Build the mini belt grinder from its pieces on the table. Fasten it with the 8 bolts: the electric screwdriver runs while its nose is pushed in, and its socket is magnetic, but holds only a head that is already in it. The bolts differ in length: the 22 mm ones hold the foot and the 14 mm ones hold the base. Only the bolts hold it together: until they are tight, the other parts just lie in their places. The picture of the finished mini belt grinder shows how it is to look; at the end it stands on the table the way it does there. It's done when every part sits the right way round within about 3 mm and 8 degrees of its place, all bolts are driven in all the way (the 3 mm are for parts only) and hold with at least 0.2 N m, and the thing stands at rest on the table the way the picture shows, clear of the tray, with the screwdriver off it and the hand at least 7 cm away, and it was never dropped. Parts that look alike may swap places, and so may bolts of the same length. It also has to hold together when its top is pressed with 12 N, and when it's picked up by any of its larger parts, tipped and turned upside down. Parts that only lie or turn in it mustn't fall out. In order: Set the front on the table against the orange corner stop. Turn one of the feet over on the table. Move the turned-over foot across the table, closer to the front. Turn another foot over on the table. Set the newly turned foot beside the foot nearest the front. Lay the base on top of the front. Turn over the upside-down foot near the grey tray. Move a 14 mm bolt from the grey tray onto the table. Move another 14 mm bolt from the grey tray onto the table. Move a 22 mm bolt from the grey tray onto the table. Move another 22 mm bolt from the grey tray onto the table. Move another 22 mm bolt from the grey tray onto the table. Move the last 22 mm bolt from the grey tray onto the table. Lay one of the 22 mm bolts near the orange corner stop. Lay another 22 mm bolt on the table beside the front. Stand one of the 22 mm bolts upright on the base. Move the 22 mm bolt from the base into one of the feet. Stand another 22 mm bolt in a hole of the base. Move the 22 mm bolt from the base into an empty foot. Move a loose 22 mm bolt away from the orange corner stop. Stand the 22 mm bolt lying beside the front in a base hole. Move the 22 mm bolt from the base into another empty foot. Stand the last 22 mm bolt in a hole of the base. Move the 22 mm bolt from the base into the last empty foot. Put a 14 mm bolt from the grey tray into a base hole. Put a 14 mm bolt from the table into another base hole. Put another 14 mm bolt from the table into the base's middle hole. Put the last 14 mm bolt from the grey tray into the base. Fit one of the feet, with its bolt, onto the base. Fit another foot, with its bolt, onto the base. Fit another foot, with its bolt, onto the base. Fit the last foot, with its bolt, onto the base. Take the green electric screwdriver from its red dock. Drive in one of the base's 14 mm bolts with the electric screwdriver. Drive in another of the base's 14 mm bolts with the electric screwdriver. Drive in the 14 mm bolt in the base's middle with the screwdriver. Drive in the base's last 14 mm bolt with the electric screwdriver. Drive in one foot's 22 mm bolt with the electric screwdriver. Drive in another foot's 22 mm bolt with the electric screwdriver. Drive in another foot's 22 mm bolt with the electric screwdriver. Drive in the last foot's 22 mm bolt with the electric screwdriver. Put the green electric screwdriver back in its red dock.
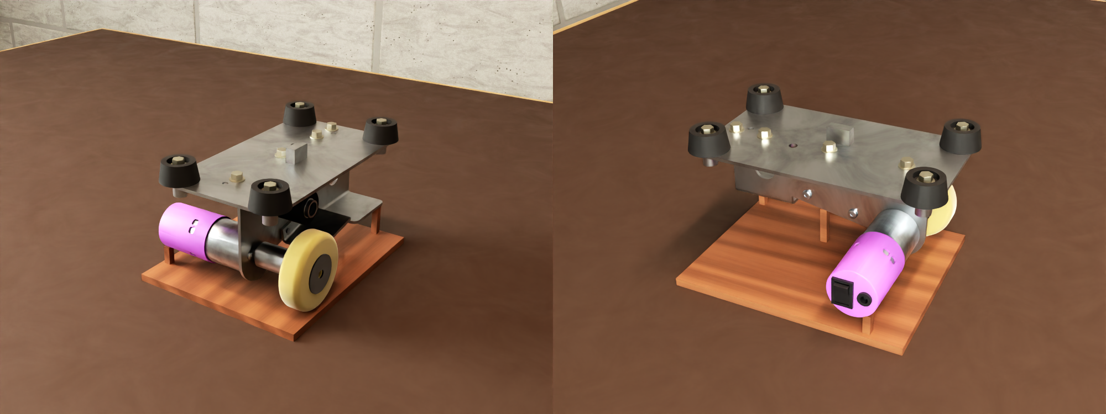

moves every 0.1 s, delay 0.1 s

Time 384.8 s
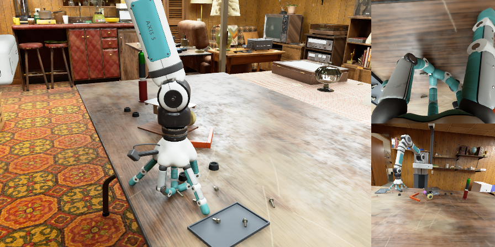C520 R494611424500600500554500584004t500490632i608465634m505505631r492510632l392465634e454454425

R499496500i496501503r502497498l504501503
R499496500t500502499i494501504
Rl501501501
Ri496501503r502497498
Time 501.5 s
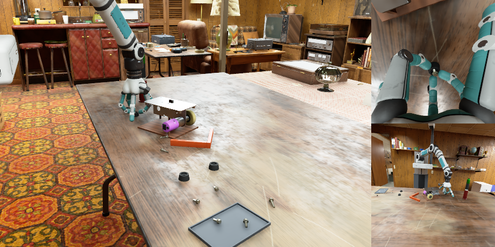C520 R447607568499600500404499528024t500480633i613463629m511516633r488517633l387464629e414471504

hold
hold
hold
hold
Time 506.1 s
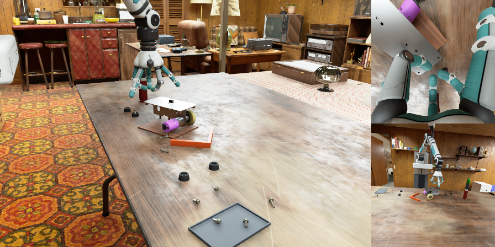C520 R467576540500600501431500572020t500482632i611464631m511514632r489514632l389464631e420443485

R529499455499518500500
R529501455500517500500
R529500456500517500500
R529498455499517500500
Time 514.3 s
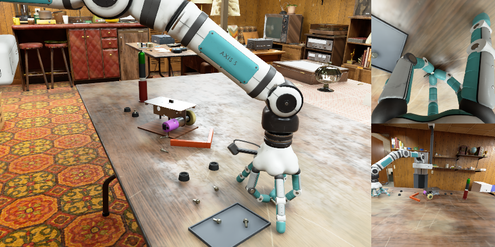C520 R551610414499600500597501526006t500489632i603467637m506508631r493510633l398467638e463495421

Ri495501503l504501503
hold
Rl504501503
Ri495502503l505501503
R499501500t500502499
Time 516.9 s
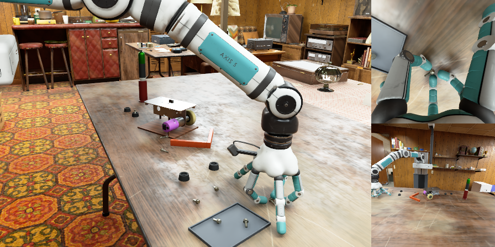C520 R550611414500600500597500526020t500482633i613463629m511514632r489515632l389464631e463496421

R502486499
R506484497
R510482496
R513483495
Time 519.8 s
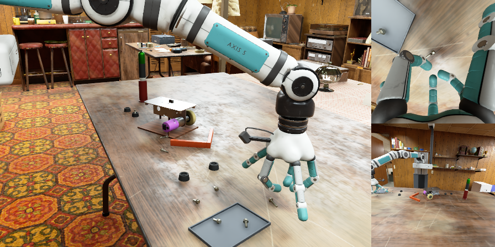C520 R557601412500600500594500534020t500482633i613463629m511514632r489515632l389464631e463497420

R488508505500483500500
R488508505500483500500
R489509505500485500500
R492511503500490500500
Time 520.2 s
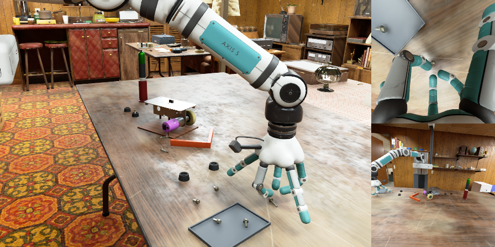C520 R552605414500600500581500559020t500482633i613463629m511514632r489515632l389464631e463491421

R496511501500495500500
R499509500
R499506500
hold
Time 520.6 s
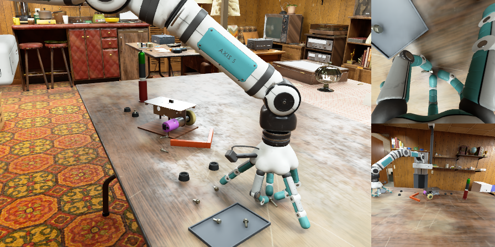C520 R550610415500600500574500567020t500482633i613463629m511514632r489515632l389464631e463493421

R499499500
hold
hold
R499499500
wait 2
R499500500
Rt500499499
Rt500503500m498498500r502498500
Rt500505500m497497500r503496500
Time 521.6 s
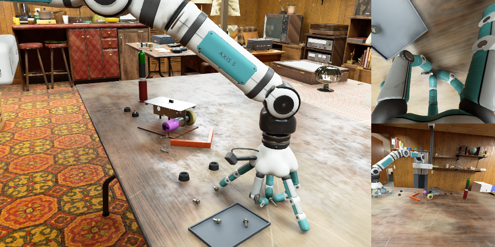C520 R550611415500600500574500567020t500483632i613463629m511514632r489515632l389464631e463494421

Rm497497500
Rt500505500m497496500r503496500
Rt500505500m498496500r503496500
Rt500499500m498496500r500501500
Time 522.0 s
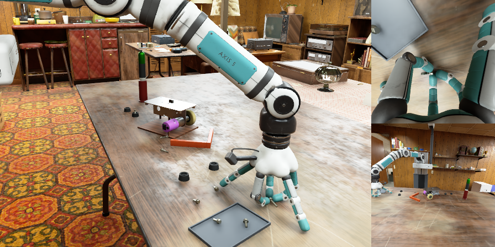C520 R550611415500600500574500567012t500487632i613463629m508511632r492512632l389464631e463494421

Rm497496500r499501500
Rm497496500
Rm496496501
Rt500501500m499500500r500499500
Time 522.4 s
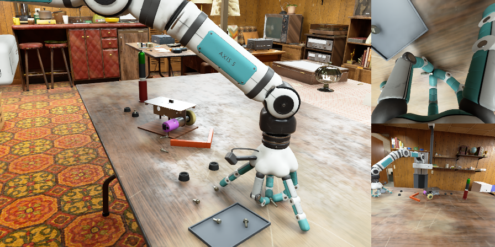C520 R550611415500600500574500567008t500487632i613463629m505506632r492512632l389464631e463494421

Rt500503499i496501503m499500499r502498499l501500501
Ri494502505l503501502
Ri494502505r502498499l504502503
Ri495502504m499500499l503501503
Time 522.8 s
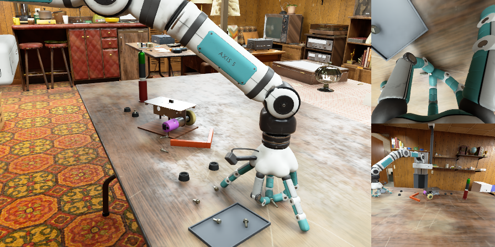C520 R550611415500600500574500567005t500489632i610464632m504505632r492511632l390464632e463494421

Ri495502504l506502505
Rt500501499i494502504
Rl505502504
R499499500t500502499i495501504m499500499r502498498
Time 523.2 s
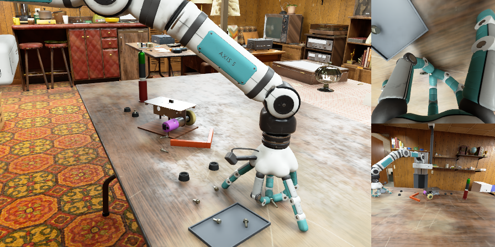C520 R550611415500600500574500567004t500489632i607465634m504504631r492511632l392465634e463494421

R499497500r502497498l505502504
R499496500i495501504l506502504
R499496501i494502504
Ri494502504m499499500l505501503
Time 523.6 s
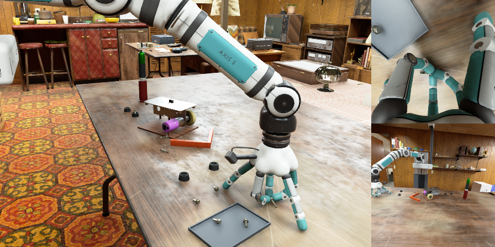C520 R550610414500600500574500567003t500490631i604466636m504504631r492511632l396466636e463493421

Ri494502504l506502504
Ri495502503l506502504
Ri495502503
hold
hold
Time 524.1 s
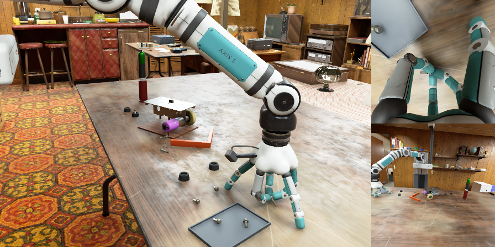C520 R550609415500600500574500567003t500490631i599468640m504504631r492510632l401468640e463493422

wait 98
Ri497501502r502498499
Ri498501501l502501501
Ri499500501m499500500l501500501
Rl501500500
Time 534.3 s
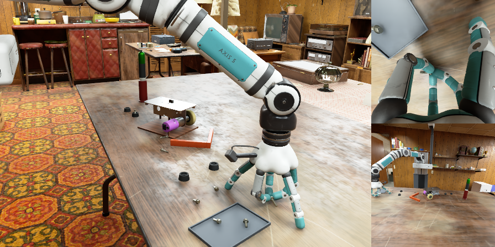C520 R550609415500600500574500567003t500490631i599468640m504504631r492510633l401468640e463493422

Ri500500501
Ri500501500l501500500
Ri500500499l499500500
Ri502500498
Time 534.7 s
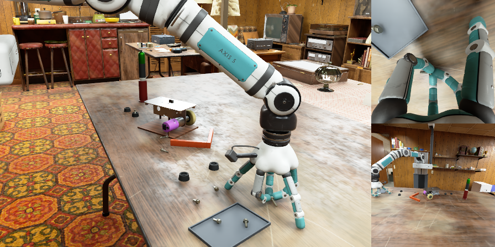C520 R550609415500600500574500567003t500490631i599468640m504504632r492510633l401468639e463493422

Ri501500499
Rt500501500
hold
Rl500500499
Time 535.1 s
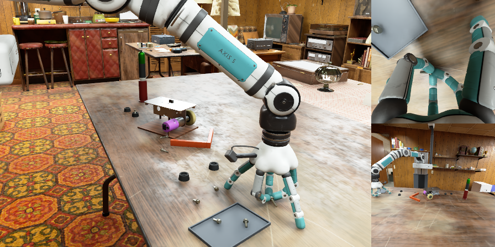C520 R550609415500600500574500567003t500490632i600468639m504504632r492510633l400467639e463493422

hold
hold
hold
hold
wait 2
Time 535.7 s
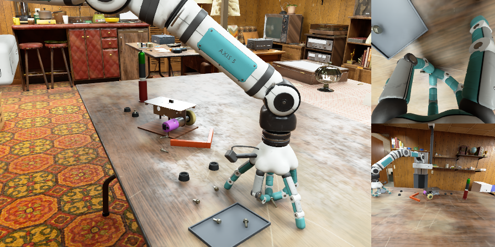C520 R550609415500600500574500567003t500490632i600468639m504504632r492510633l399467638e463493422

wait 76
Rt500502498l500500501
Ri498500501m498499499r502497498l502501502
Ri497501502l503501502
Rt500502499l504501503
Ri496501503l504501503
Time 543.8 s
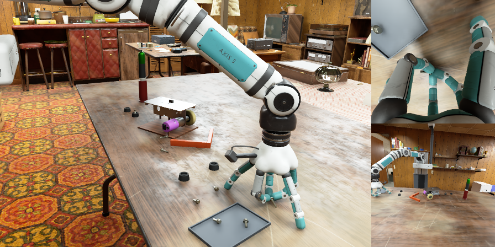C520 R550609415500600500574500567003t500490631i600468639m504503632r492510633l400467639e463493422

hold
R499500500l503501502
Rl502501501
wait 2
Rl504501502
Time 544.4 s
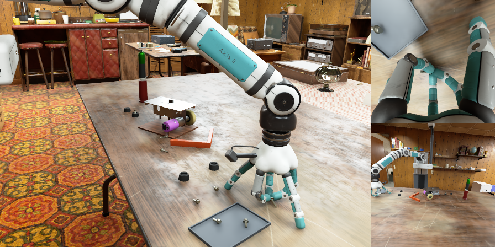C520 R550609415500600500574500567002t500490632i599468640m504503632r492510633l400468640e463493422

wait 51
R499501500
R499503500
R499504500
Ri497501502
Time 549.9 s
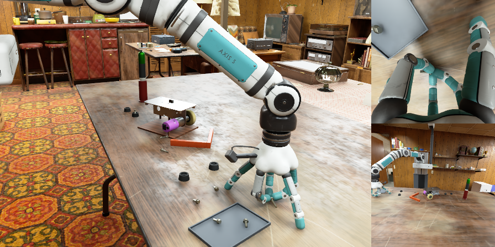C520 R550610415500600500574500567002t500490632i600468639m504503632r492510633l401468639e463493422

Rt500501499i498501501m499500499r501499499l502501501
Rt500499500i499500500m500501500r500500501l500501500
Ri499500500r500501500l500501500
Rt500499500m501501500r499501500l500500501
